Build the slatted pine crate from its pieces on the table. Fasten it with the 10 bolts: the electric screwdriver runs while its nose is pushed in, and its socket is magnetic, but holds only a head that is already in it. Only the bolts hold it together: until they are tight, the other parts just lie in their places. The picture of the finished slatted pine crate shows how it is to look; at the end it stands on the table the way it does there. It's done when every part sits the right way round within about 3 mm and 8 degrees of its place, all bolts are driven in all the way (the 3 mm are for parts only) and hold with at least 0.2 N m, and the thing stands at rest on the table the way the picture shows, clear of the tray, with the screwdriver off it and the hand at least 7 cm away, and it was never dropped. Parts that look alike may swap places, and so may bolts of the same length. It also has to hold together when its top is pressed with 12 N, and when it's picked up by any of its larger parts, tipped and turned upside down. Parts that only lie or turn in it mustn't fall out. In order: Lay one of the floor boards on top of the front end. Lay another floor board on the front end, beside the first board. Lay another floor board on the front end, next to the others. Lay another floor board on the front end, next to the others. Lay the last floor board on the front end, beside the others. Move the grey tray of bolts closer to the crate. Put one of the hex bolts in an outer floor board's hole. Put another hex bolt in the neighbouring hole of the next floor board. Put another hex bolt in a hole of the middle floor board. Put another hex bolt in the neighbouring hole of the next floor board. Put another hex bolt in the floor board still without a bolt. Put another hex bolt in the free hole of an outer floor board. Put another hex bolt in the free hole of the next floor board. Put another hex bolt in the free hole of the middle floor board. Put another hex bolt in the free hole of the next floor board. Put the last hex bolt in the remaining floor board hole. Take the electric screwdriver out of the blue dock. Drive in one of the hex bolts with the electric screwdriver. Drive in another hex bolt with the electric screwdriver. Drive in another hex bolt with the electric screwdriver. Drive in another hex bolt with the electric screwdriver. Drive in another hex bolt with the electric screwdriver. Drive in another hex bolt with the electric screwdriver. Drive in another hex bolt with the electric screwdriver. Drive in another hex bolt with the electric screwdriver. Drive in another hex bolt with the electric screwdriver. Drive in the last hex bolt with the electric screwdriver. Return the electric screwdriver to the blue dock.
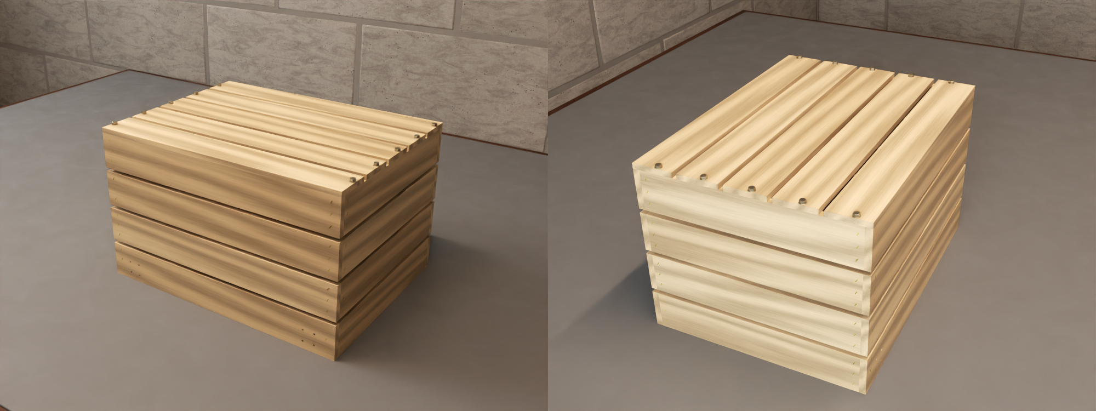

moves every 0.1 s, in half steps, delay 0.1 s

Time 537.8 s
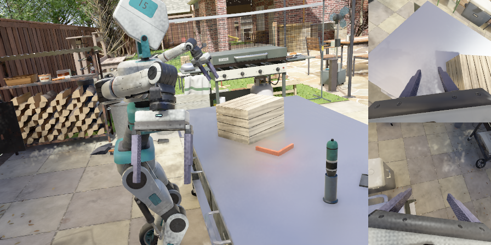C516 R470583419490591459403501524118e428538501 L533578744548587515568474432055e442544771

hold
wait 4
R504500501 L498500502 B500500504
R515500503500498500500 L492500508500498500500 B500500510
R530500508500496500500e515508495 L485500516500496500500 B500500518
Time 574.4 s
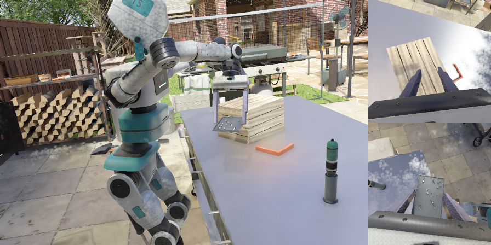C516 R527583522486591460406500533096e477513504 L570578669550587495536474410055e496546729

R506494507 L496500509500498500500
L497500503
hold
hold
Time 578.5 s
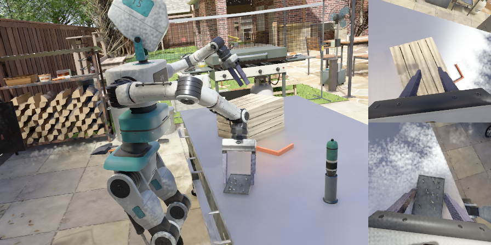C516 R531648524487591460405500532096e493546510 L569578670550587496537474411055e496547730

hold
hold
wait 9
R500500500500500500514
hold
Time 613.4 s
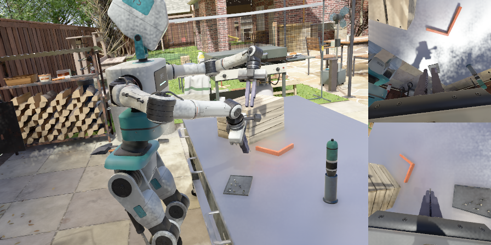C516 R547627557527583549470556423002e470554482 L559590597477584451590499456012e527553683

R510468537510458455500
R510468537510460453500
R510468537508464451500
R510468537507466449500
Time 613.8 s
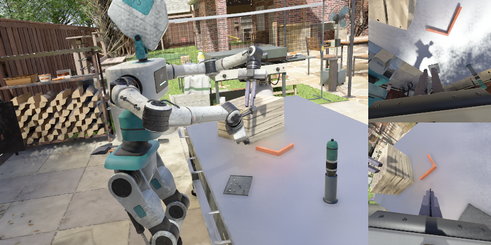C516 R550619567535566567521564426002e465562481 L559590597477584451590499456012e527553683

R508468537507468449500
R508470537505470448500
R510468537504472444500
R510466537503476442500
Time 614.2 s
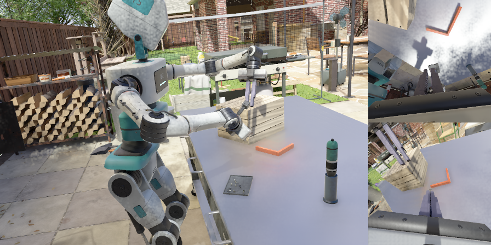C516 R552613574540550577556553436002e463568481 L559590597477584451590499456012e527553683

R510466535503478442500
R511466539503482442500
R513466542503484442500e502562526
R518468551502488452500
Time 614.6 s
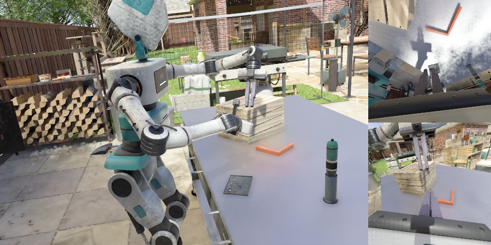C516 R555604583544526586585518451002e461584487 L559590597477584451590499456012e527553683

R524474560501492467500
R524482552500496482500
R517490537
R511494520
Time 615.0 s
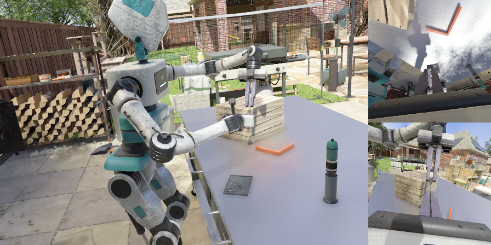C516 R559599594544516588590500456002e468589494 L559589597477584451590499456012e527553683

R504498507500500500500
hold
hold
hold
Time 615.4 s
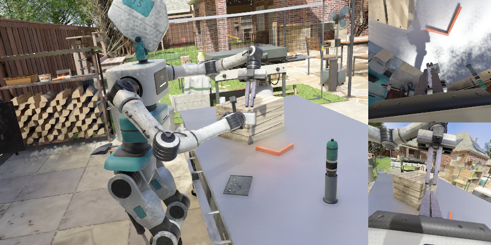C516 R560599596544516588590500456002e469589494 L559590597477584451590499456012e527553683

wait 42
L500504498
L496510491
L495516485
L495516487
L495514489
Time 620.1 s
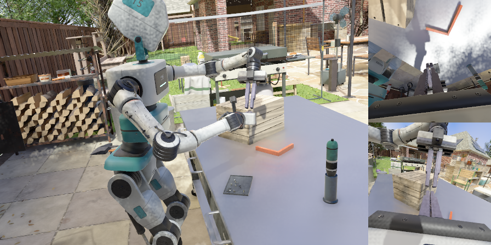C516 R560599596544516588590500456002e469589494 L559591596477584451590499456012e527554682

L496510493
L499508494
L499506496
L499506496
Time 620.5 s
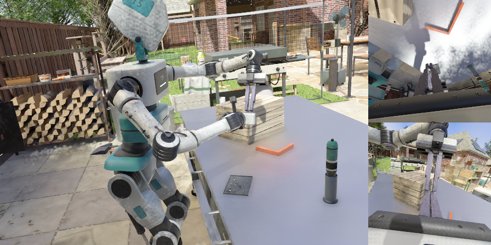C516 R560599596544516588590500456002e469589494 L558594594477584451590499456012e527555682

hold
hold
R499496504
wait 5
L500502498
L500500500
L500496502
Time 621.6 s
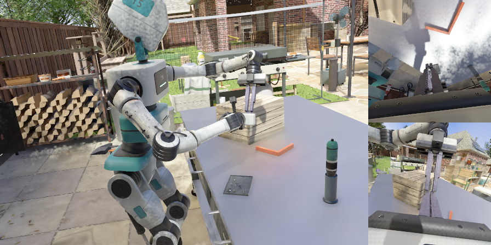C516 R560599596544517588589500455002e469588494 L558594594477584452590499456012e527555681

L502496502
L502496502
hold
L500498500500500500488
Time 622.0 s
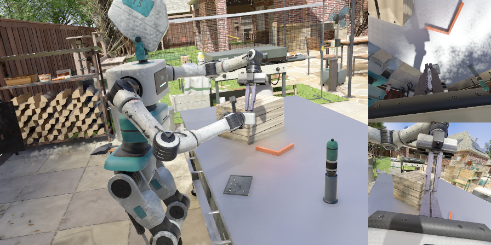C516 R560598596544516588590500456002e469589494 L558593594477584451590499456012e527555682

hold
hold
hold
hold
hold
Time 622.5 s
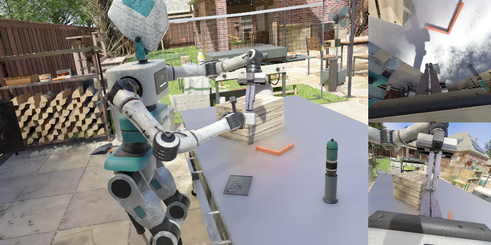C516 R560599596544516588590500456002e469589494 L558593594477584451590499456006e527555682

hold
hold
hold
hold
hold
hold
hold
hold
hold
hold
hold
hold
hold
hold
hold
R500500500
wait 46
R500500500500500500514
hold
hold
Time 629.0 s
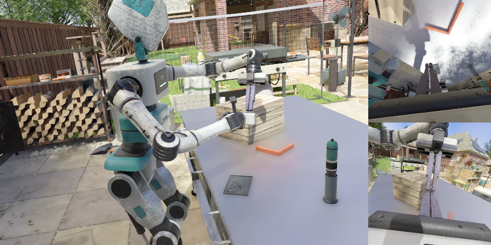C516 R560599596544516588590500456002e469589494 L558593594477584452590499456006e527555681

hold
hold
R500500500
R496502491 L501490504
R486504474 L501472506
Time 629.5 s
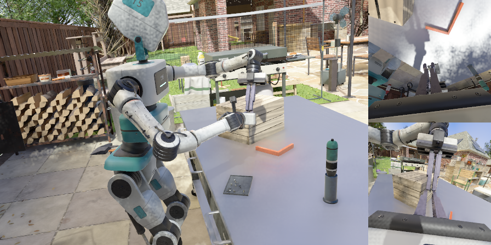C516 R560599596544516588590500456016e469589494 L558593594477584451590499456006e527555681

R477512454492498500500 L508466527502492500500
R473528432476496503500 L515476560506480499500
R472538422460494505500 L523486585508472498500
R471548416450492507500 L525494595508470500500
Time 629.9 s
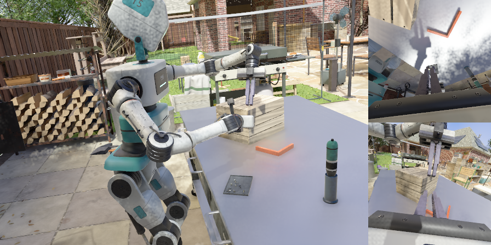C516 R556602586543524587590497457016e463585488 L560588601481586452593499463006e526552687

R472552412446492508494 L526498597506468501500
R471552408444490508500 L526500599506468501500
R471550406445488510500 L526500599506468501500
R470550404445486512500 L528500598506468501500
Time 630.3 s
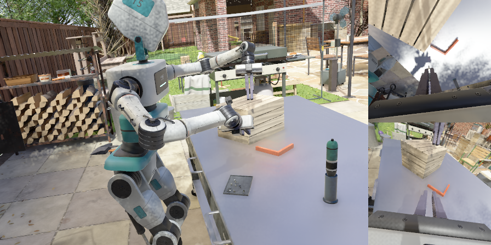C516 R549614565534562571594485468016e460568479 L567587625495588453599500490006e518551706

R468550405445484512500 L528500598506468499500
R468548405446482514500e516464500 L528500598504468499500
R468544405446482516500 L526500599504468499500e459492548
R466542405447482518500 L526500597502468498500
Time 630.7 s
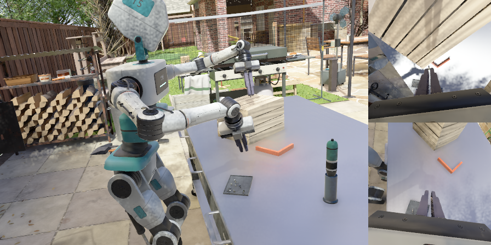C516 R543623546522586547597484484009e461563479 L572587644505589456599500512006e511551715

R467544407449480520500 L526500597502468498500
R470548410453480519500 L526500599502468498500
R476550428463484517500 L526498599500466498500
R484556454474490512500 L526498599498466498500
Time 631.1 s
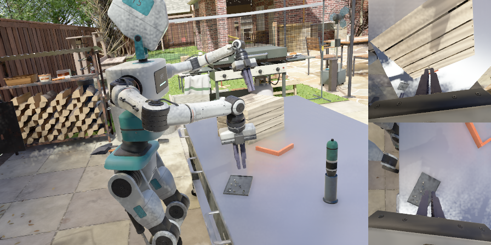C516 R536633525505599513600494502009e466558481 L578586666518590459593498536006e503550724

R492552475485494505500 L526498599497468497500
R498540492 L528498596497468497500
R500524498 L528498596497468497500
L526498599497468495500
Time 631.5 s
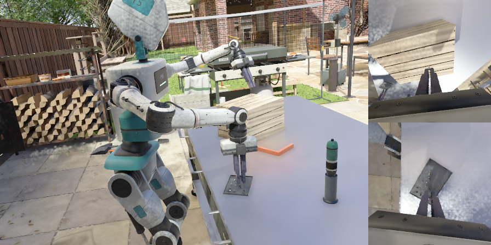C516 R534644518500600501600500507009e469562483 L585586690530588464579498561006e494550730

L524502597495468495500
L522510591495470495500
L520524573495476497500
L516538552498482498500
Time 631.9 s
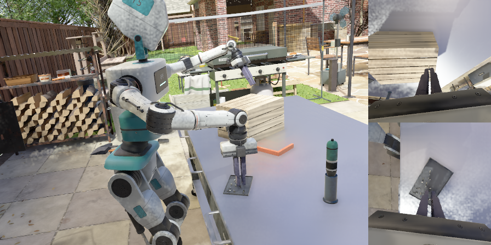C516 R533645518500600501600500507009e469562483 L590587711541585468563498577006e490550733

L509542531500490498500
L503538514500496498500
L501524504
L500510500
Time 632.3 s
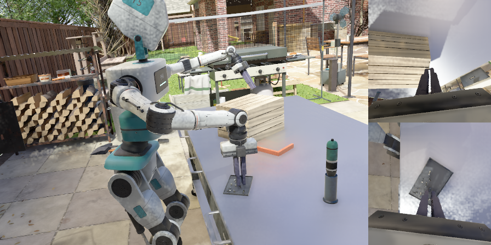C516 R533645518500600501600500507009e469562483 L591595717544585470558499581006e489552734

hold
hold
hold
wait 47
L502504502500500498500
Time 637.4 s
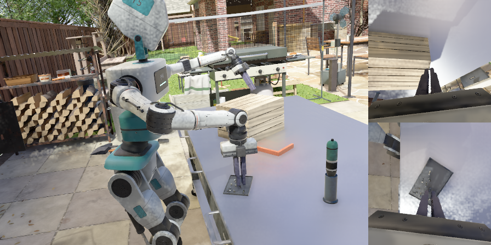C516 R533645518500600501600500507009e469562483 L591596717544585470558499581006e488552734

L504508501497498497500
L502510502
L500508502
L500510500
